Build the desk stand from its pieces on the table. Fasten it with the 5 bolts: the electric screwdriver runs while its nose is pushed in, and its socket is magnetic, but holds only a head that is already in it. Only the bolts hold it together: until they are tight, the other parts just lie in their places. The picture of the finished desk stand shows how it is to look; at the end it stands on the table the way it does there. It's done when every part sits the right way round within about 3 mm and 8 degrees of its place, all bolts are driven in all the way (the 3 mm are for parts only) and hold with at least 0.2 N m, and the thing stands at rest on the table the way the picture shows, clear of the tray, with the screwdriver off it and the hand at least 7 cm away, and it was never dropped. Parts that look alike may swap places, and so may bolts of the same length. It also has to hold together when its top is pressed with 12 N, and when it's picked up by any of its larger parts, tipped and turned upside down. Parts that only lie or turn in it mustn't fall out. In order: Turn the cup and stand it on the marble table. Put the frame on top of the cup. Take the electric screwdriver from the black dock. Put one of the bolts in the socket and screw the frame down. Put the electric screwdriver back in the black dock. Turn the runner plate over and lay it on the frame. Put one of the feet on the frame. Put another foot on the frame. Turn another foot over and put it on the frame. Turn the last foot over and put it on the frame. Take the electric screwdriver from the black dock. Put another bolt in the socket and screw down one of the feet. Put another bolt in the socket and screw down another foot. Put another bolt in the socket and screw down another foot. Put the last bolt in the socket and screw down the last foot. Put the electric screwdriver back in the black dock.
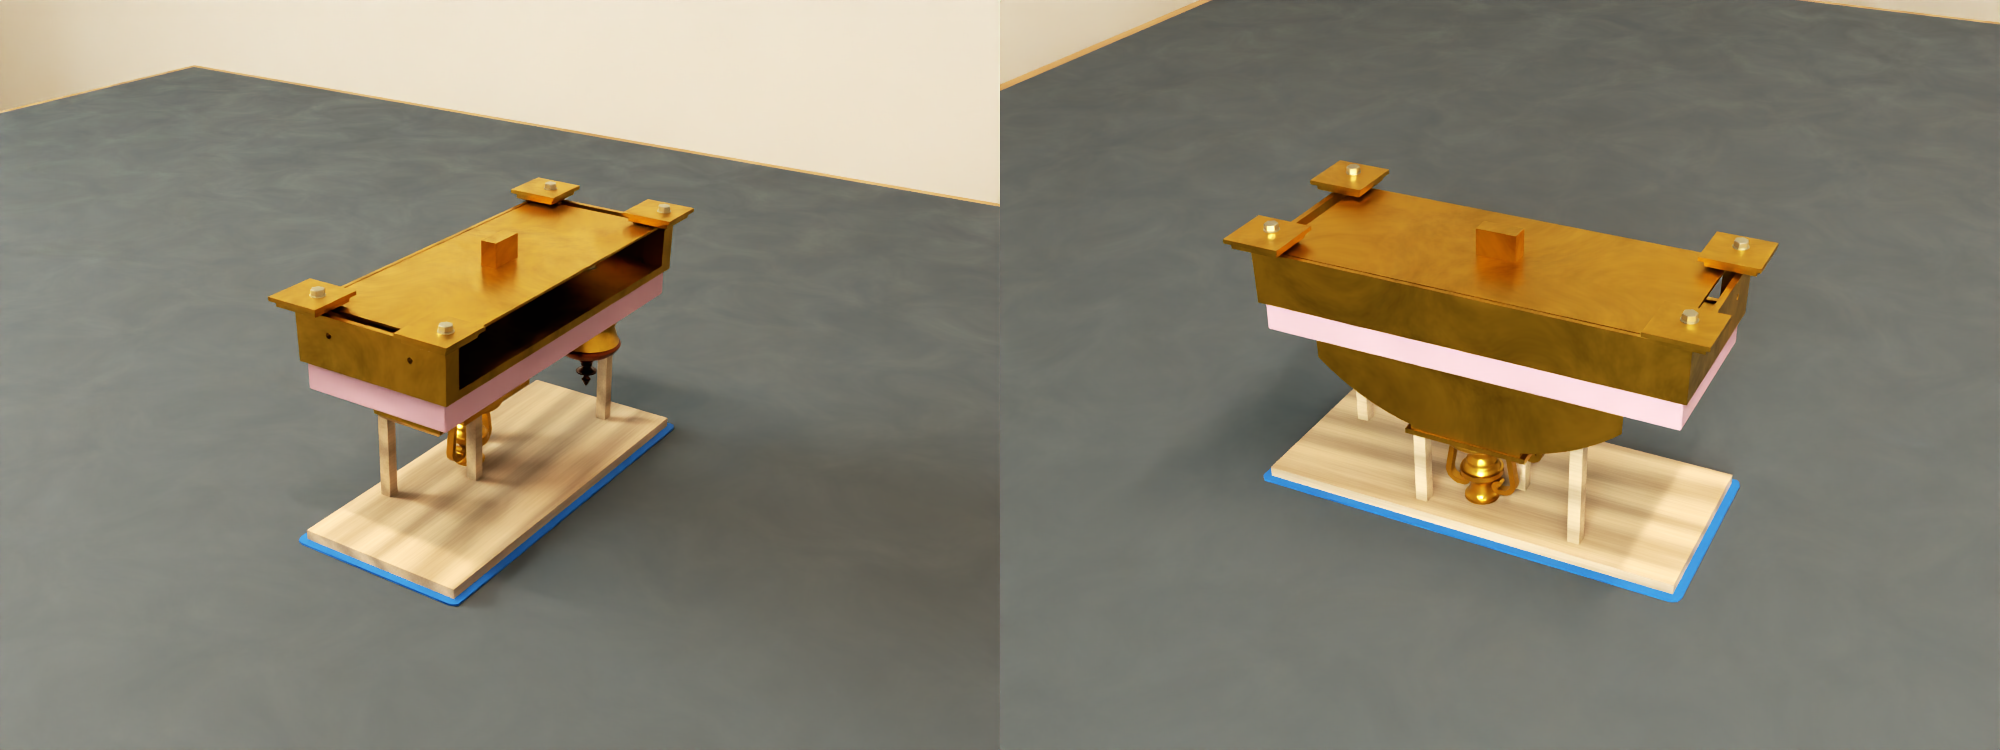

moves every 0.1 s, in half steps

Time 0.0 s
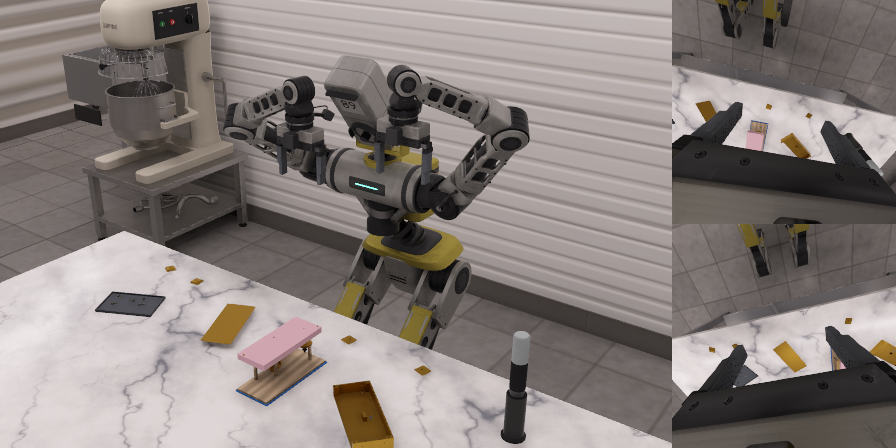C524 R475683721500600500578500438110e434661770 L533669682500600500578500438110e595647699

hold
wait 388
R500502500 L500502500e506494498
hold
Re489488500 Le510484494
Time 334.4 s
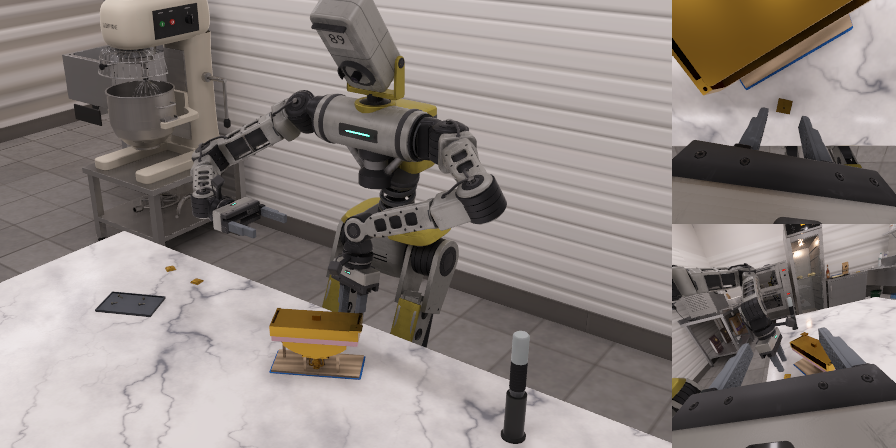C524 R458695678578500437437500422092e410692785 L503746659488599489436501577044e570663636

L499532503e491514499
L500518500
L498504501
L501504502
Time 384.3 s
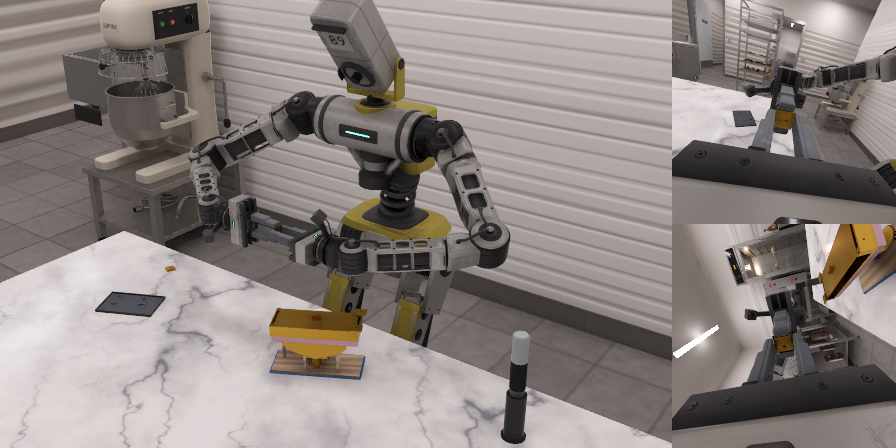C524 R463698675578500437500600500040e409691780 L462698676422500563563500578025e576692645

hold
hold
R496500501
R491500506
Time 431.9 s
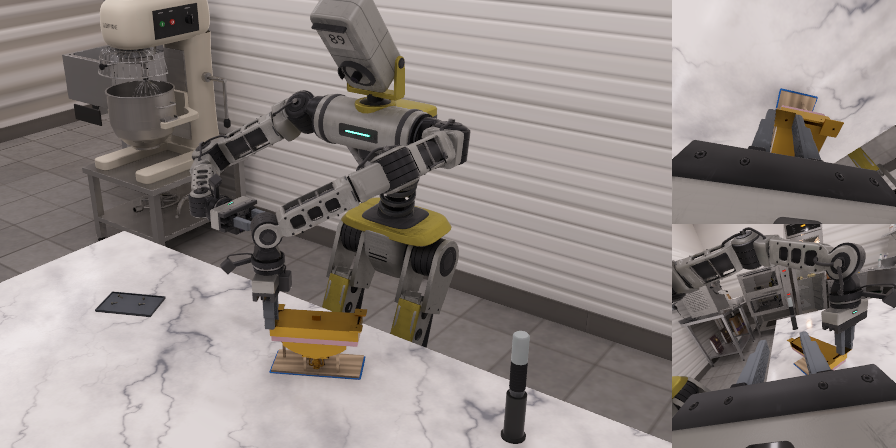C524 R457695680578500437437500422044e410692786 L461731630500600500516500599025e526650645

hold
hold
hold
L498492501
L498478501
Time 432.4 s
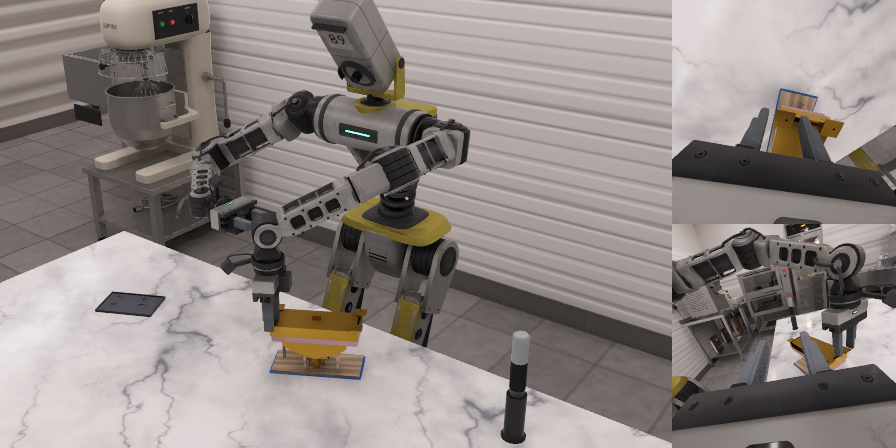C524 R457695680578500437437500422044e410692786 L461731630500600500516500599042e526650645

L507462497500498500516
L522452491
L543454478500498500500e544462487
L566466465500496500500
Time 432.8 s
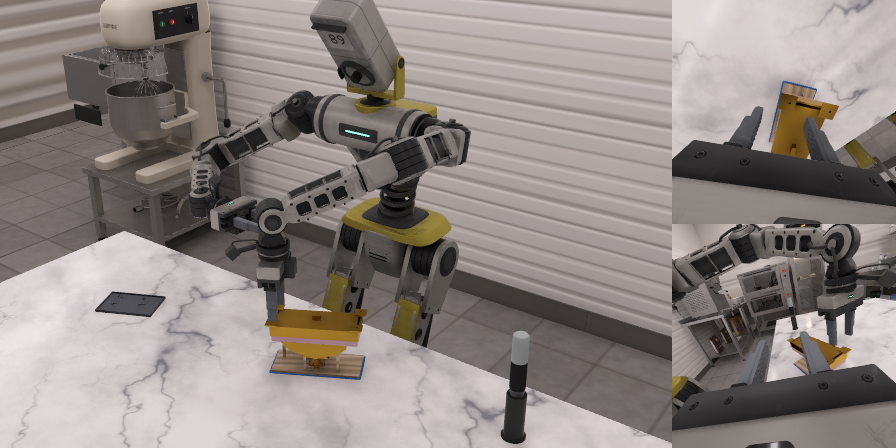C524 R457695680578500437437500422044e410692786 L465721628500600500515500599058e532644643

L582476458500494500500
L589480458502494499500
L591478457502494499500e586496483
Re496496500 L591476457500494500500
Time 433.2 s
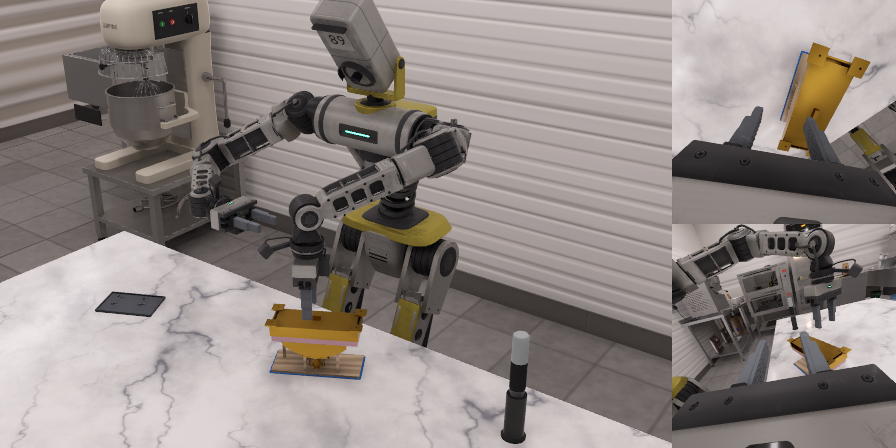C524 R457695680578500437437500422044e410692786 L484716618500600501510499599058e550640639

L589476458500496500500
L589478458499496498500
L589482458501494497500e577510497
L588478456500494500500
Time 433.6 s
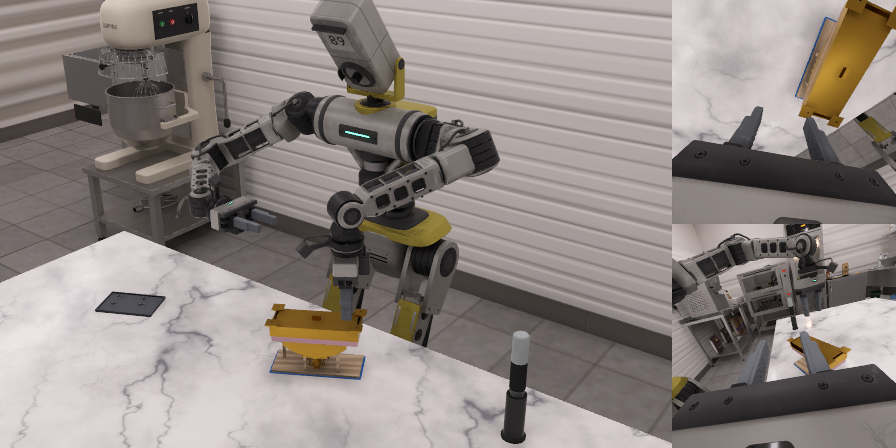C524 R457695680578500437437500422044e409691786 L503711609500600500506500600058e567640638

L590478455500494500500
L590478455499494498500
L592480455499494498500
L592480456500494500500
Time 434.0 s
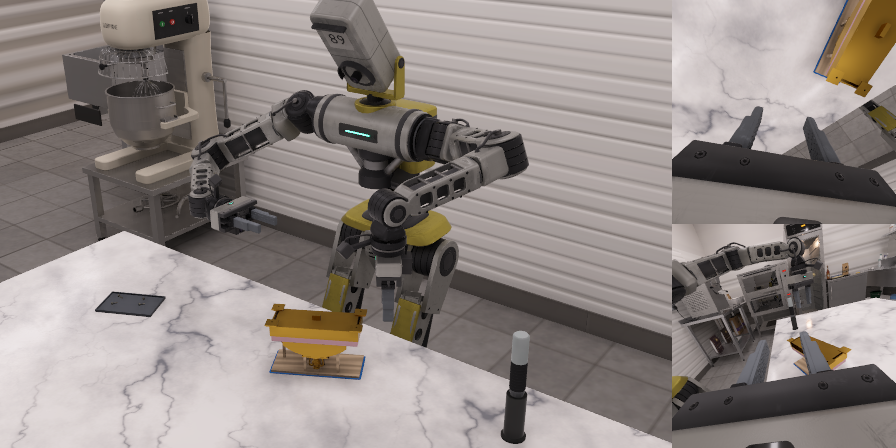C524 R457695680578500437437500422044e409691786 L523707599500600500502500600058e582641640

L591480459500494500500
L586478457
L584478458499496498500
L586478457499494498500
